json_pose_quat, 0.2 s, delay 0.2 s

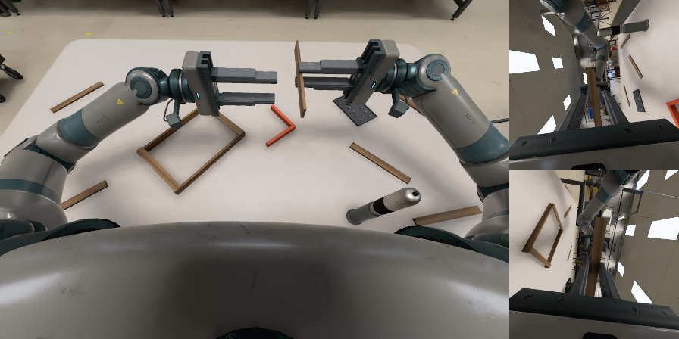R 478 -95 283, 1 100 -1, 0 1 100, 24. L 439 -25 280, 0 -100 0, 0 0 -100, 44. Base. Camera 115 1 568, 42 1 -91, 2 -100 0
{"right": {"position": [0.478, -0.095, 0.283], "rotation": [0.003, 0.005, 0.710, 0.704], "gripper": 0.024}, "left": {"position": [0.439, -0.025, 0.280], "rotation": [0.000, 0.000, -0.708, 0.706], "gripper": 0.044}, "base": [0.000, 0.000, 0.000]}

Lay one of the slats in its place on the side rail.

{"right": {"gripper": 0.022}, "left": {"position": [0.438, -0.008, 0.280], "rotation": [0.001, -0.001, -0.708, 0.707]}}
